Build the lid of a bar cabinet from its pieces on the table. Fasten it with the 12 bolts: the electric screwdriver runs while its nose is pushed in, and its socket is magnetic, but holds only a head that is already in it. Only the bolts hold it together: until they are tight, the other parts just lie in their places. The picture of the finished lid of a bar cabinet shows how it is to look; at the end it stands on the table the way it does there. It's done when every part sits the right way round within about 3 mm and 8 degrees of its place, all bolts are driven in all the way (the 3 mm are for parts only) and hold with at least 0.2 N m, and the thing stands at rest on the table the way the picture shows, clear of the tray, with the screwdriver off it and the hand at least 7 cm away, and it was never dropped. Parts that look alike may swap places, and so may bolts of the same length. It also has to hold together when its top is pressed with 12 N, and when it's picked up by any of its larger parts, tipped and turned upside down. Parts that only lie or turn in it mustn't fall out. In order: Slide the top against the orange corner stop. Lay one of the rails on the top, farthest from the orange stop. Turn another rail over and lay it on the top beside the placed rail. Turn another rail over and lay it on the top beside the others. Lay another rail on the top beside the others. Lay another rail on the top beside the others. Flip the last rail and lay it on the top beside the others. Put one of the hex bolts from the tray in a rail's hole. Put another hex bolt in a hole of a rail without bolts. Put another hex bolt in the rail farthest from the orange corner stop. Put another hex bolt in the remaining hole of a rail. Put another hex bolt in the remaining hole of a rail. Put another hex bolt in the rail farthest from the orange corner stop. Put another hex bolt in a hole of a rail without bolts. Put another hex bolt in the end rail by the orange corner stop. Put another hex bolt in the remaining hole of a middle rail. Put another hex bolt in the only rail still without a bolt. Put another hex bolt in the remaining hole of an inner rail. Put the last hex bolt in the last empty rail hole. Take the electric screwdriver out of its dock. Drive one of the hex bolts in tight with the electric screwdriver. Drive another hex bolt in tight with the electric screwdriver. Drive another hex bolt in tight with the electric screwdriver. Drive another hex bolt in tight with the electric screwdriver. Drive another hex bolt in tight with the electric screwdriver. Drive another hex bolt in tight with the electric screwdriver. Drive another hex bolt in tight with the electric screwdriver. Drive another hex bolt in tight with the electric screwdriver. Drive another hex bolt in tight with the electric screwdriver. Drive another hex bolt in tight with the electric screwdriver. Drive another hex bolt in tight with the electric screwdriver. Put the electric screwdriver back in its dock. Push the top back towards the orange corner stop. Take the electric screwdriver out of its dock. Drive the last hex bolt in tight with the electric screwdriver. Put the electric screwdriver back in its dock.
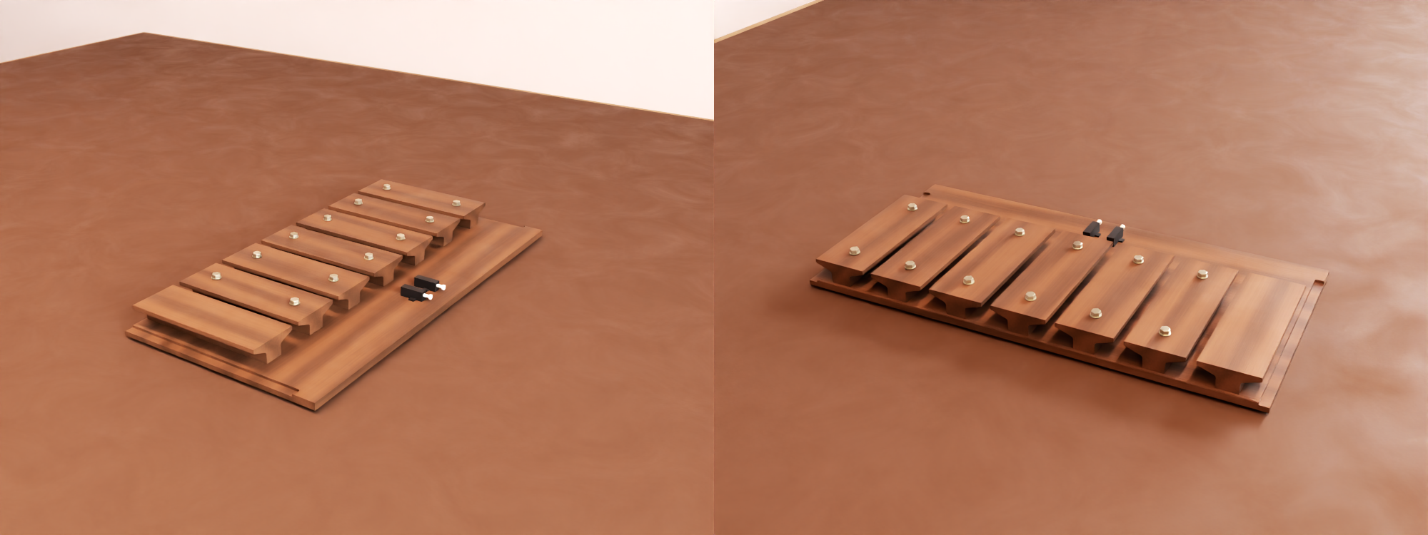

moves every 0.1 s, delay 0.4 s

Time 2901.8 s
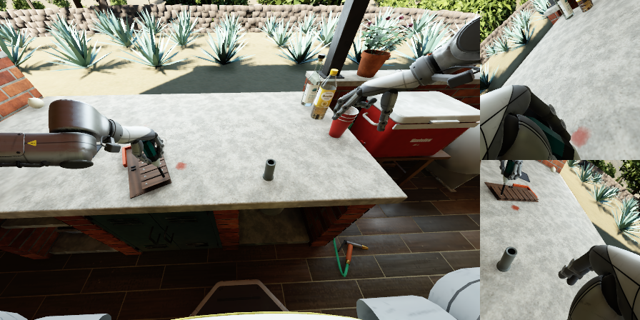C546 R587565356500600500421500562104t509490633i526612635m507612636r489543571e643509263 L422599351497600503452501412024t515471634i525432635m506428635r489437632e352522267

Lt500472491
Lt500472490
Lt500472490
Lt500472490
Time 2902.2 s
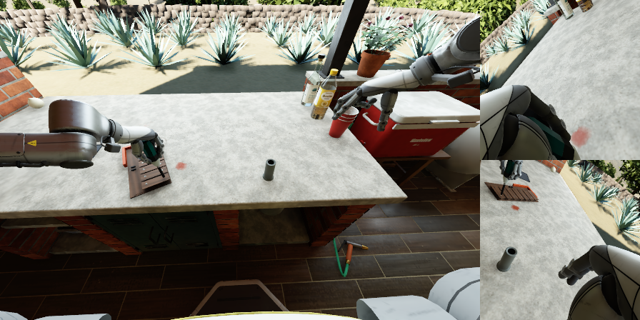C546 R587565356500600500421500562104t509490633i526612635m507612636r489543571e643509263 L422599351497600503452501412024t515471634i525432635m506428635r489437632e352522267

Lt500472490
Lt500473491
Lt500473491
Lt500473490
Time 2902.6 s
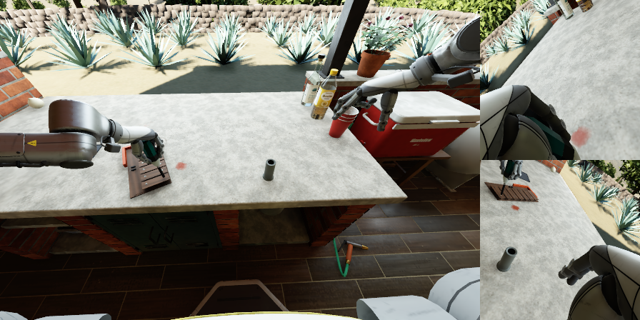C546 R587565356500600500421500562104t509490633i526612635m507612636r489543571e643509263 L422599351497600503452501412024t515471634i525432635m506428635r489437632e352522266

L499502499t500472490
L499503499t500473491
L500504499t500473491
Lt499473491
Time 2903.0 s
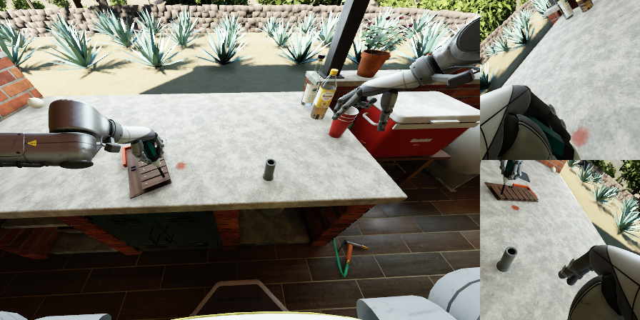C546 R587565356500600500421500562104t509490633i526612635m507612636r489543571e643509263 L422599351497600503452501412024t515471634i525432635m506428635r489437632e352522266

L499503499t499473491
Lt499473491
Lt499473491
L498503498t499473491
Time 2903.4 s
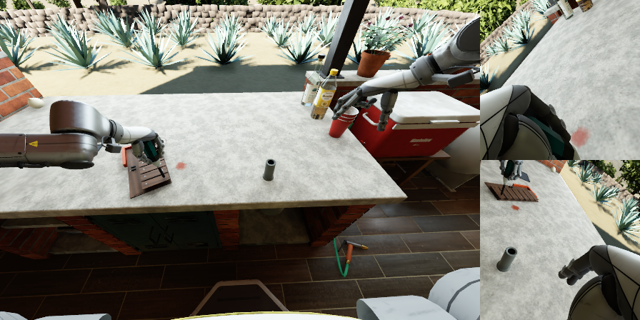C546 R587565356500600500421500562104t509490633i526612635m507612636r489543571e643509263 L423599351497600503452501412024t515471634i525432635m506428635r489437632e352522267

Lt499473491
L499503499t499473491
L499503499t499473491
Lt499473491
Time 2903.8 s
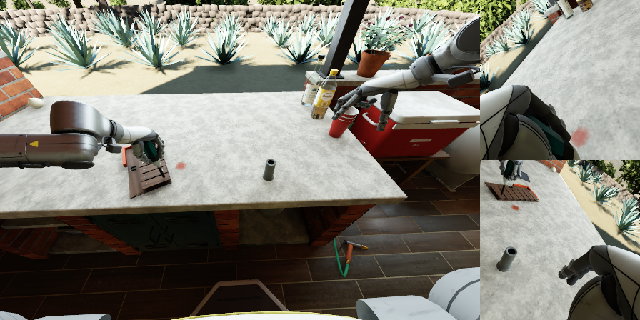C546 R587565356500600500421500562104t509490633i526612635m507612636r489543571e643509263 L423600351497600503452501412024t515471634i525432635m506428635r489437632e352522267

Lt499473491
Lt499473491
Lt499473491
Lt499473491
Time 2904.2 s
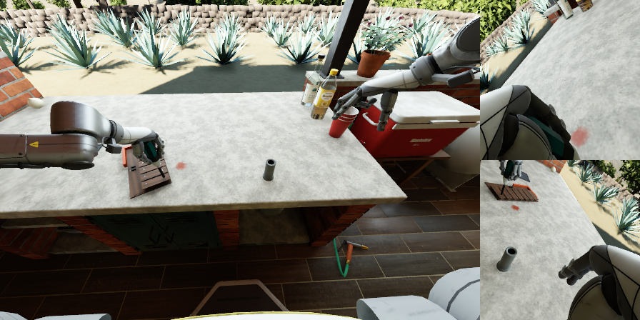C546 R587565356500600500421500562104t509490633i526612635m507612636r489543571e643509263 L423600351497600503452501412024t515471634i525432635m506428635r489437632e352522267

L499503499t499473491
Lt499473491
L499503499t499473491
Lt499473491
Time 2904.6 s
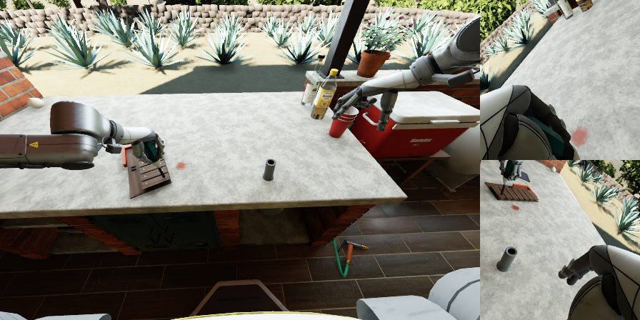C546 R587565356500600500421500561104t509490633i526612635m507612636r489543571e643509263 L423600351497600503452501412024t515471634i525432635m506428635r489437632e352522267

L499504498t499473491
Lt499473491
Lt498473491
L498503499t498473491
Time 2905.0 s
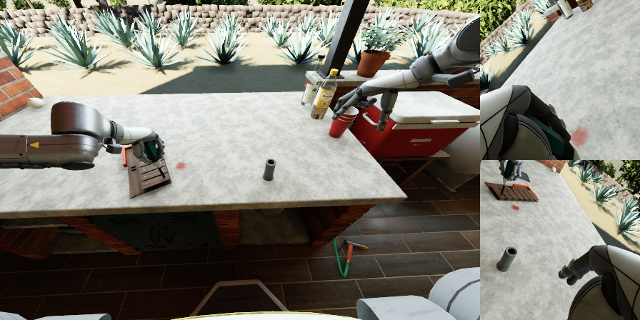C546 R587565356500600500421500562104t509490633i526612635m507612636r489543571e643509263 L423600351497600503452501412024t515471634i525432635m506428635r489437632e352523267

Lt498473491
L499503499t498473491
Lt498473491
Lt498473491
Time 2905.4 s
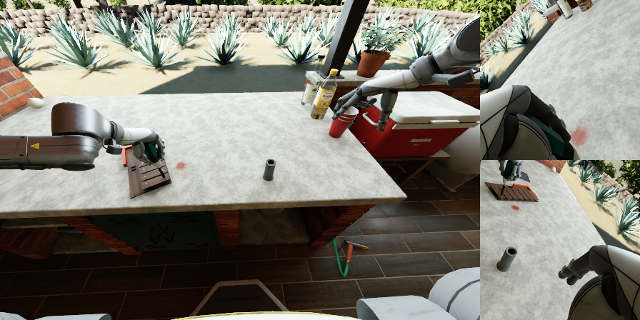C546 R587565356500600500421500562104t509490633i526612635m507612636r489543571e643509263 L423600351497600504452502413024t515471634i525432635m506428635r489437632e352523267

L499504499t498473491
Lt498473491
Lt498473491
Lt498473491
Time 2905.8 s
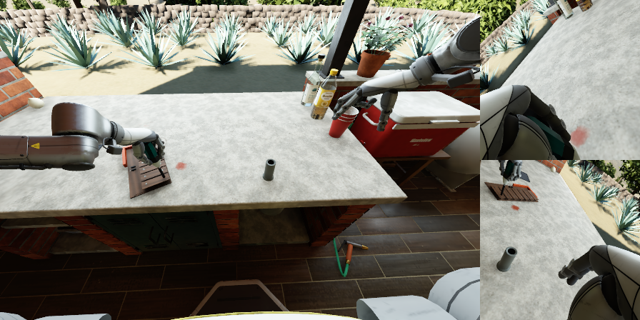C546 R587565356500600500421500562104t509490633i526612635m507612636r489543571e643509263 L423600351497600504452502412024t515471634i525432635m506428635r489437632e352523267

Lt498473491
L498503498t498473491
Lt498473491
L498504499t498473491
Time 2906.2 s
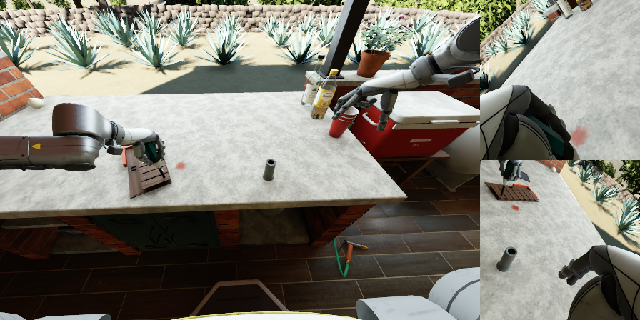C546 R587565356500600500421500562104t509490633i526612635m507612636r489543571e643509263 L423601351497600504452502413024t515471634i525432635m506428635r489437632e352523267

Lt498473491
L499504499t498473491
Lt498473491
Lt497473491
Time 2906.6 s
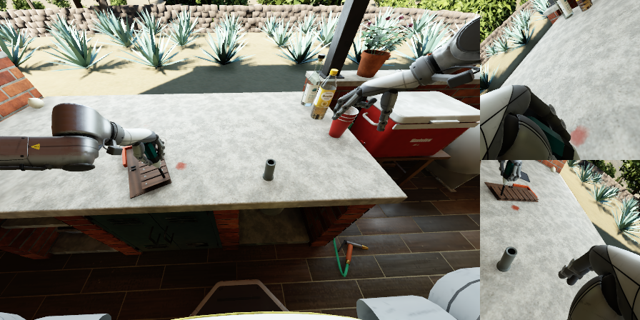C546 R587565356500600500421500562104t509490633i526612635m507612636r489543571e643509263 L423601351497600504452502413024t515471634i525433635m506428635r489437632e352523267

Lt497473491
Lt497473491
Lt497473491
Lt497473491
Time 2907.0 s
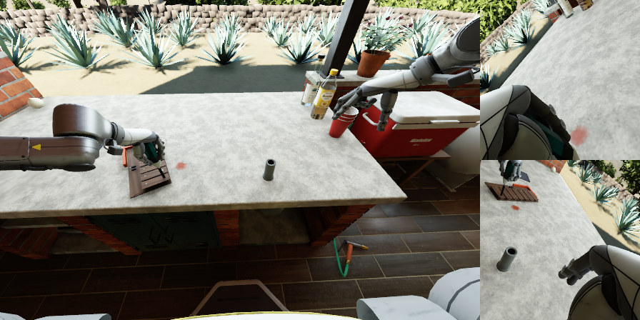C546 R587565356500600500421500562104t509490633i526612635m507612636r489543571e643509263 L423601351497600504452502412024t515470634i525433635m506428635r489437632e352523267

Lt497473491
Lt497473491
Lt497473491
Lt497473491
Lt497473491
Lt497473491
Lt497473491
Lt497473491
Lt496473491
Lt496473491
L499502499t496473491
L499498499t496473491
L500497502498500501500t496473491
L502498506495500503500t496473491
L505499510491500505500t496473491
L509500514487500508500t496473491e522486540
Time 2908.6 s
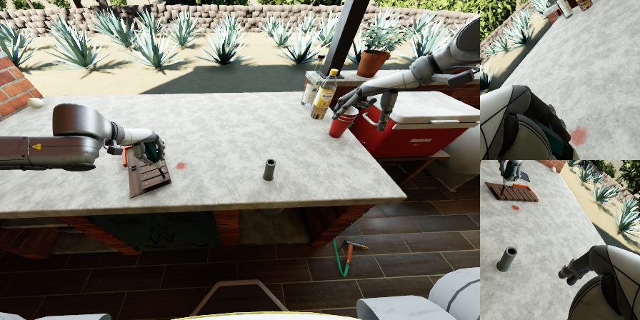C546 R587565356500600500421500562104t509490633i526612635m507612636r489543571e643509263 L423601351497600503452501413024t515470634i525433635m506428635r489437632e352523267

L510502517485500509500t496473491
L510504518484500510500t496473491
L510504516486500509500t496473491
L508504512488500507500t496473491m501513496
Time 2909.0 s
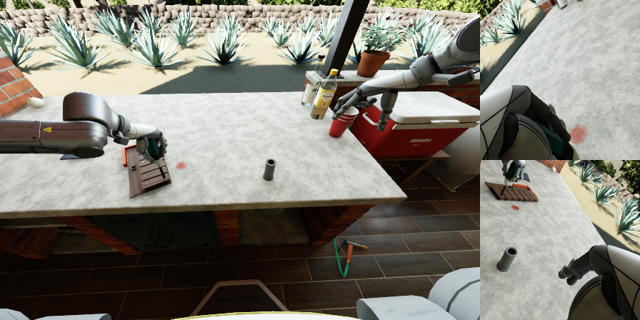C546 R587565356500600500421500562104t509490633i526612635m507612636r489543571e643509263 L424600354491599493452490413024t515471634i525433635m506428635r489437632e355521273

L505504508491500505500t496473491
L503503505495500504500t496473491
L502500502497500503500t496473491
L501497500t496473491
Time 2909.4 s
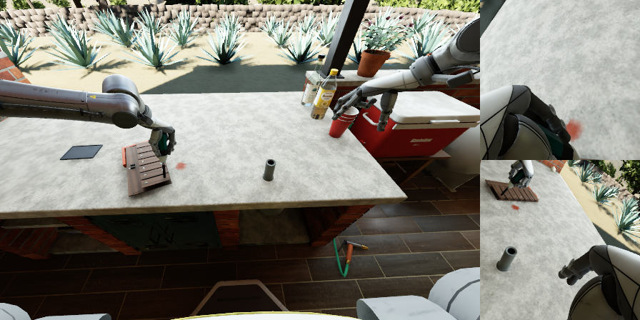C546 R587565356500600500421500562104t509490633i526612635m507612636r489543571e643509263 L428602360479593471455464418024t515471634i525433635m506428635r489437632e367516292

L500495500t496473491
L499494499t496474491
Lt496474491m499514495
L500497499t496474491
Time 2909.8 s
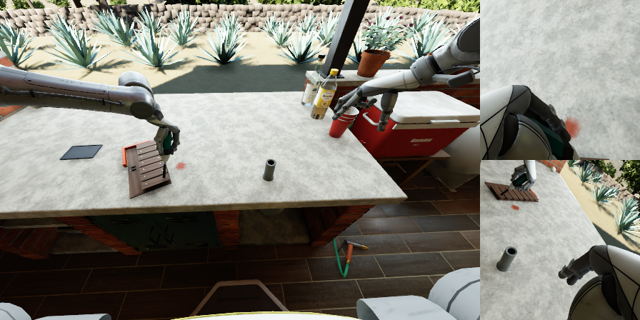C546 R587565356500600500421500562104t509490633i526612635m507612636r489543571e643509262 L429603362474589463457455422024t515470634i525433635m507427636r489437632e374516299

Lt496474491
Lt496474491m500514494
Lt496474491
Lt496474491
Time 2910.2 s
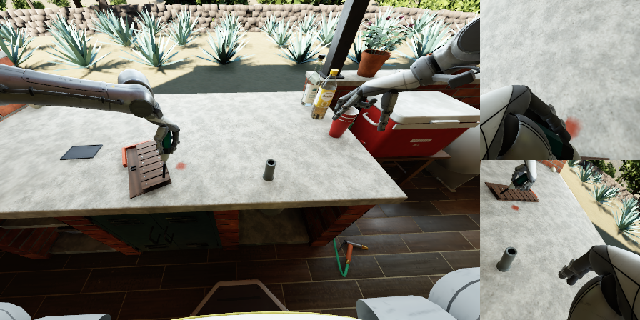C546 R587565356500600500421500562104t509490633i526612635m507612636r489543571e643509262 L429602362474589463457455422024t515470634i525433635m507427636r489437632e374515299

Lt496474491
Lt496474491
Lt496474491
Lt496474491
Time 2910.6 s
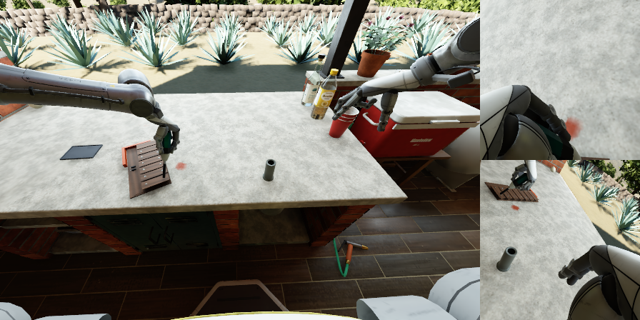C546 R587565356500600500421500562104t509490633i526612635m507612636r489543571e643509262 L429601362474589463457455422024t515470634i525433635m507427636r489437632e374515299

Lt496474491
Lt496474491
Lt496474491
Lt496474491
Lt496474491
Lt496474491
Lt496474491
Lt496474491
Lt496474491
Lt496474491
Lt496474491
Lt496474491
Lt496474491
Lt496474491m499515494
Lt496474491
Lt496474491
Lt496474492
Lt496474492
Lt495474492
Lt495474491
Lt495474491
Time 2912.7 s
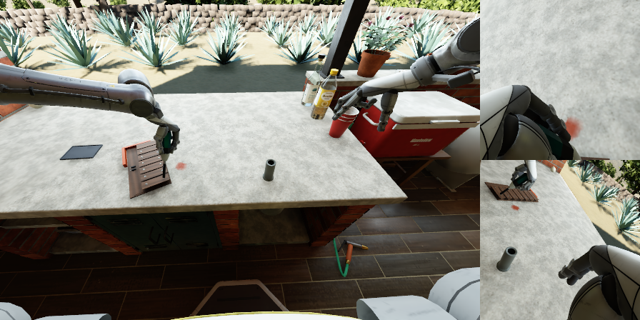C546 R587565356500600500421500562104t509490633i526612635m507612636r489543571e643509262 L429601362474589463457455422024t515470634i525433635m506427636r489437632e374515299

Lt495474491
Lt495474491
Lt495474491
Lt495474491
Lt495474491
Lt495474491
Lt495474491
Lt495474491
Lt495474491
Lt495474491
Lt495474491
Lt495474491
Lt495474491
Lt495474491
Lt495474491
Lt495474491i499513496
L500497499t495474491
L500495499t495474491e502496501
L500493499t495474491i497512496
L500493499t495474491m500515493
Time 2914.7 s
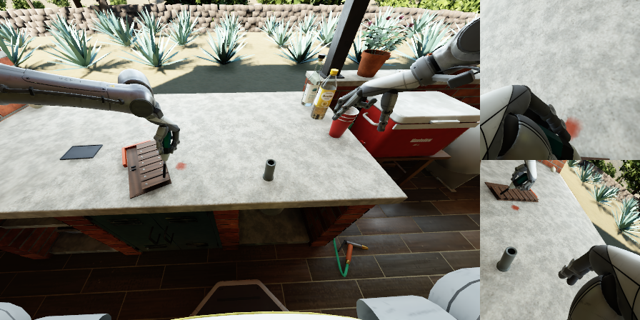C546 R587565356500600500421500562104t509490633i526612635m507612636r489543571e643509262 L429601362474589463457455422024t515470634i525433635m506427636r489437632e374515299

Lt495474491
Lt495474491
Lt495474491
Lt495474491
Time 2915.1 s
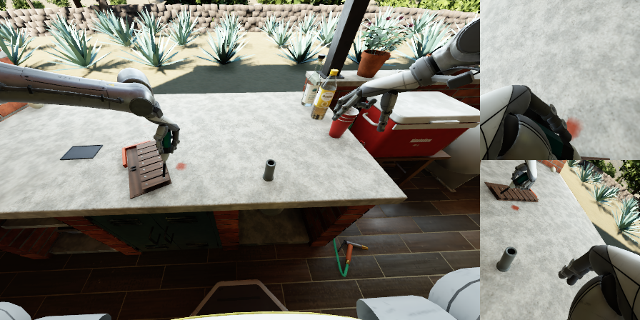C546 R587566356500600500421500562104t509490633i526612635m507612636r489543571e643509262 L429601362474589463457455422024t515470634i526433635m506427636r489437632e374514299

Lt495474491
Lt495474491
Lt495474491
Lt495474491
Lt495474491
Lt495474491
Lt495474491
Lt495474491
Lt495474491
Lt495474491
L499496499t495474491
L500492499t495474491
L501485499t495474491
L503477499t495474491
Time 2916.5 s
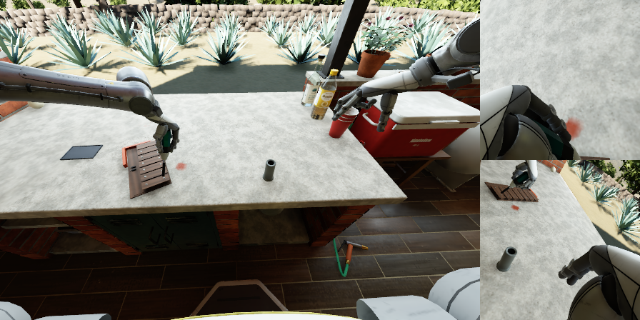C546 R587566356500600500421500562104t509490633i526612635m507612636r489543571e643510262 L429600362474589463457455422024t515470634i525433635m507427636r489437632e374514299

L508470498501501499500t495474491
L520466496502503498500t495474491
L532468496504504497500t495474491e512485503
L541476495504505496500t495474491
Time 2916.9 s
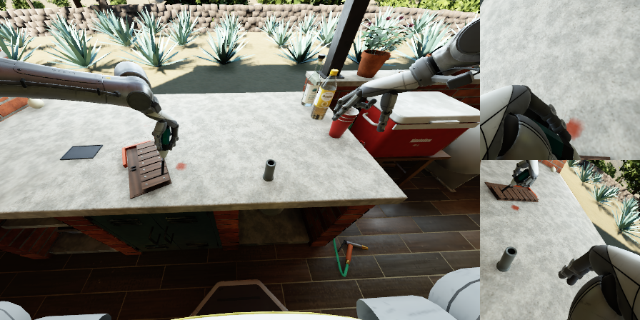C546 R587566356500600500421500562104t509490633i526612635m507612636r489543571e643510262 L430596362474589463457455422024t515470634i525433635m507427636r489437632e374513298

L546484495505505496500t495474491
L547487496505505496500t495474491
L547489495505506495500t495474491e520494514
L547490495505506495500t495474491
